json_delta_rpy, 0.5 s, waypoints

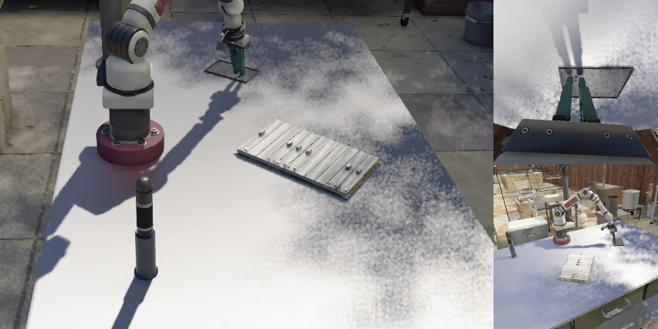R 321 396 28, 18 23 -96, -78 62 0, 11. Camera 69 -1439 925, 13 82 -56, 99 -12 7

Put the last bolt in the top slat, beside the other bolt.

{"arm": {"position": {"x": 0.1, "y": 0.0, "z": -11.2}, "rotation": {"roll": 0.0, "pitch": 0.0, "yaw": 0.5}}}
